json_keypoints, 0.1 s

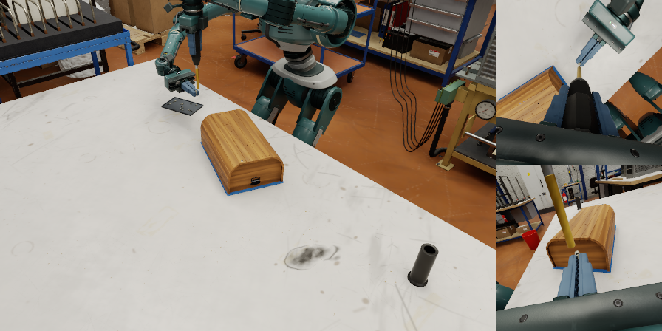R 454 -71 901, 2 99 -16, 100 -2 0, 2. L 449 -54 1069, 0 0 -100, -92 -40 0, 31. Base. Camera 1225 1058 1586, -54 -59 -60, -74 67 1
{"right": {"points": [451.9, -189.5, 919.9, 443.0, -70.9, 900.6, 464.8, -71.3, 900.6]}, "left": {"points": [448.6, -53.5, 1189.3, 425.4, -63.8, 1069.2, 472.0, -43.3, 1069.3]}, "base": [0.0, 0.0, 0.000]}

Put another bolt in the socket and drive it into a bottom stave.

{"right": {"points": [451.8, -189.5, 919.9, 442.1, -70.8, 900.7, 465.4, -71.2, 900.6]}, "left": {"points": [448.8, -53.5, 1190.1, 439.8, -57.7, 1070.1, 458.1, -49.7, 1070.1]}, "base": [0.0, 0.2, 0.000]}
